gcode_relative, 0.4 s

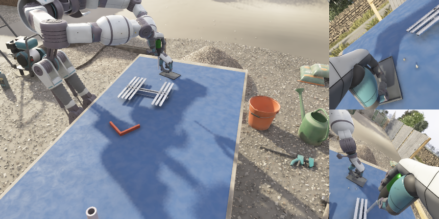R 743 -21 329, 8 19 -98, 33 92 20, 17, tips 21 38 153, 33 74 154, 8 76 154. L 701 299 16, 3 0 -100, -99 14 -3, 0, tips 24 -49 133, 28 -65 135, 9 -54 84. Base. Camera 1231 -1426 968, -24 77 -59, 95 31 2

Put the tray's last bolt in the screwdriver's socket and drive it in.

T1 G91 G1 X1.6 Y19.5 Z2.1 A0.0 B0.0 C6.9 S2.2
T2 G91 G1 X2.9 Y-8.7 Z32.1 A4.3 B-4.7 C-3.4 S0.0
